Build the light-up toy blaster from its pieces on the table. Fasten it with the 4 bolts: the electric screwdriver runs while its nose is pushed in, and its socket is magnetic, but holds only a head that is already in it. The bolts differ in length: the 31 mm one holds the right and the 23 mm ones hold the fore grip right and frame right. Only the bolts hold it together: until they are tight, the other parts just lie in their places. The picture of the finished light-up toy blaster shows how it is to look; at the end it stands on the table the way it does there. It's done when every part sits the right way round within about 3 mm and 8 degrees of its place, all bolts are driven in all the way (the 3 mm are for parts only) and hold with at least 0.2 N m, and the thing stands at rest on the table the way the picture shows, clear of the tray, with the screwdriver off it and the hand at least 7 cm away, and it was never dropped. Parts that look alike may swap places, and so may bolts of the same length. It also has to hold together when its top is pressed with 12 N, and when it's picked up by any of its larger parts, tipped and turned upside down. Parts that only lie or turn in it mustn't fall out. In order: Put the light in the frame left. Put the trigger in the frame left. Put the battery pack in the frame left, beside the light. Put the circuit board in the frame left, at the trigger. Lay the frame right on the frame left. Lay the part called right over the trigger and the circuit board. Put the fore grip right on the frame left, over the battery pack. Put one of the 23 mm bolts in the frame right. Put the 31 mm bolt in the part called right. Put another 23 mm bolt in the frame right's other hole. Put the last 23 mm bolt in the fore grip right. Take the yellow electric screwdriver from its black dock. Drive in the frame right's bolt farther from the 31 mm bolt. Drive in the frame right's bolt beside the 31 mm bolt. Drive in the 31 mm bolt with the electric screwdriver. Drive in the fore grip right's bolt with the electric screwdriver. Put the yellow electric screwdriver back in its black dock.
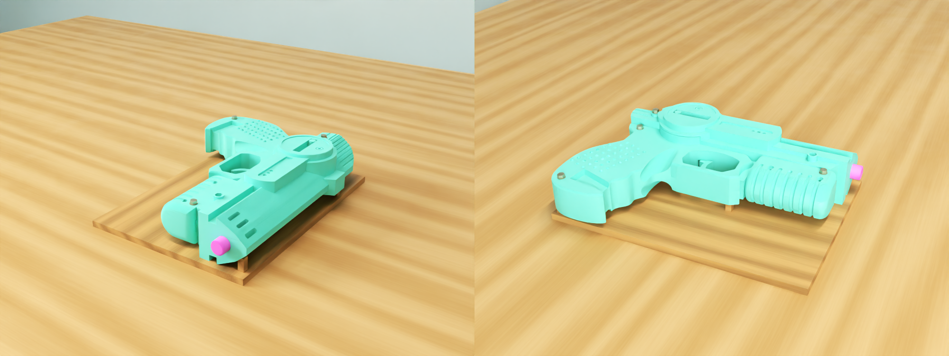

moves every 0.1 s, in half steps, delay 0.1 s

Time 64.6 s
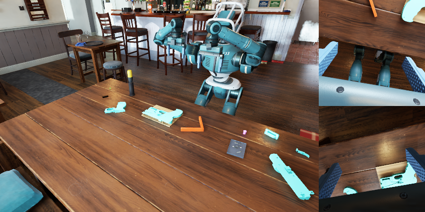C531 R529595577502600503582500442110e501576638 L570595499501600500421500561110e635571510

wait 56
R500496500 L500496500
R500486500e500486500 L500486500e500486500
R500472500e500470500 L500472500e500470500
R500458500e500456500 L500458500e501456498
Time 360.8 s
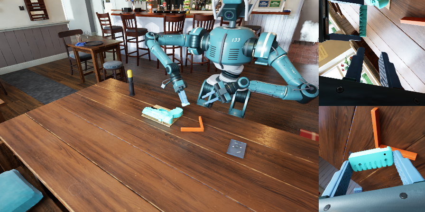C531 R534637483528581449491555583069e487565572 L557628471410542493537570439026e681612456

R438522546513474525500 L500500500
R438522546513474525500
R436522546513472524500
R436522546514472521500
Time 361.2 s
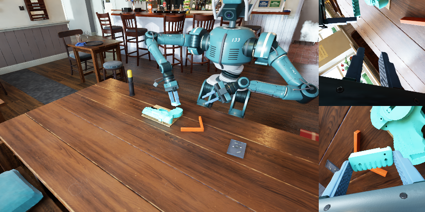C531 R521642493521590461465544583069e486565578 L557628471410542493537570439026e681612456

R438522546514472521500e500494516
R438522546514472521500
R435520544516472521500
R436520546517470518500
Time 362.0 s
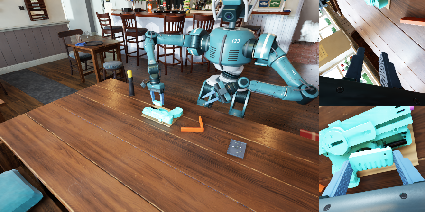C531 R494650512506599488425512565069e486565584 L557628471410542493537570439026e681613456

R465528524510484508500
R477528515508488506500
R489522507
R496516501
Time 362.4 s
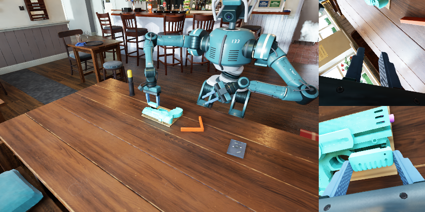C531 R487656517502600496418504557069e486568584 L557628471410542493537570439026e681613455

hold
hold
R502500499
hold
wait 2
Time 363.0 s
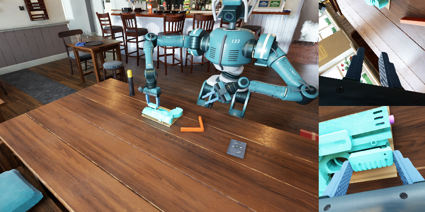C531 R487657517502600495418504557069e486569583 L557628471410542493537570439026e681613455

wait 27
R500502500
R500502500498500501500e500510506
R500504500
R500506500496500501500e499514511
R500506500
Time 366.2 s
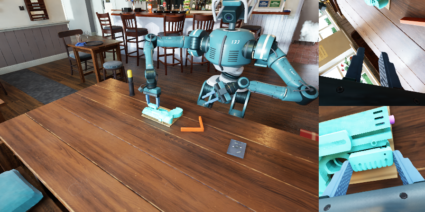C531 R487658517502600494418504557069e486570584 L557628471410542493537570439026e681613455

R500506500
R498506499
R499504498
R500504500
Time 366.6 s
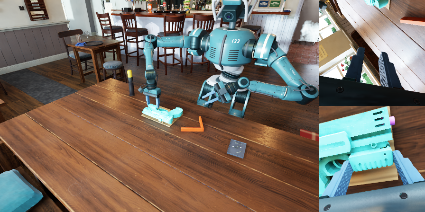C531 R487659516501600493418505557069e486571585 L557628471410542493537570439026e681613455

R502506501
R502508501
R500500500
hold
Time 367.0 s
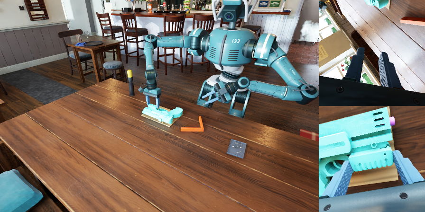C531 R487659516500600493418504557069e486571585 L557628471409542493537570439026e681613455

hold
hold
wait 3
R502502501
R502504501
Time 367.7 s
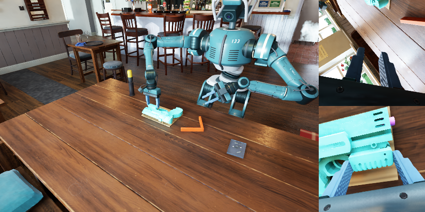C531 R487659516501600493418505557069e486571585 L557628471410542493537570439026e681613455

hold
R502504501
R503504503
hold
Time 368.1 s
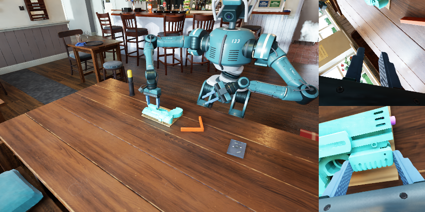C531 R488659517501600493418505557069e486571585 L557628471410542493537570439026e681613455

hold
R498500499
hold
hold
hold
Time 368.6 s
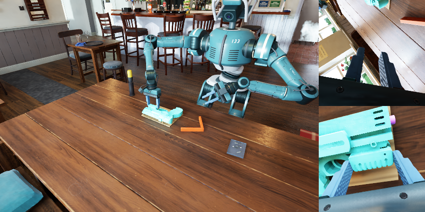C531 R488660517501600493418505557069e486572585 L557628471410542493537570439026e681613455

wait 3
R500502500
hold
R500504500
R500504500
R500506500
